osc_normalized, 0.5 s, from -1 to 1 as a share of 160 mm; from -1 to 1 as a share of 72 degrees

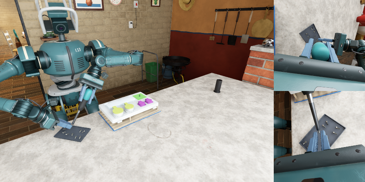R 464 -133 53, -1 70 -71, 100 2 1, 10. L 471 -35 164, 34 -56 -75, -7 -82 57, 35. Base. Camera 1163 -209 530, -74 51 -43, 57 82 -1

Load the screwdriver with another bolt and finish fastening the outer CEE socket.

[0.116, -0.026, -0.020, -0.301, -0.178, 0.420, 0.82, 0.080, 0.371, 0.221, 0.222, 0.057, 0.158, 0.99, 0.000, 0.000, 0.000]
